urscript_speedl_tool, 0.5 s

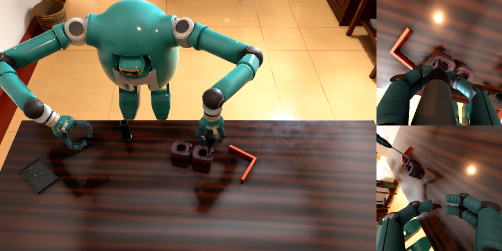R -391 1024 762, 70 71 -8, -61 54 -58, 20, tips 0 -19 130, 12 18 131, -12 18 131. L 93 992 742, 2 100 1, -99 2 -16, 26, tips 0 22 145, 12 -20 146, -12 -22 147. Base. Camera 1935, 1 77 64, 100 -1 0

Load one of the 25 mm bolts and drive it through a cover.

speedl(in_tool([0.000, 0.000, 0.000, 0.00, 0.00, 0.00]), a=5) # right
rq_move(214) # right
set_thumb([0.000, 0.000, 0.000]) # right
set_index([0.000, 0.000, 0.000]) # right
set_middle([0.000, 0.000, 0.000]) # right
speedl(in_tool([0.001, 0.001, 0.005, 0.00, 0.00, -0.02]), a=5) # left
rq_move(235) # left
set_thumb([0.000, -0.037, -0.014]) # left
set_index([0.000, 0.028, -0.010]) # left
set_middle([0.000, 0.031, -0.009]) # left
set_base([0.000, 0.000, 0.000])
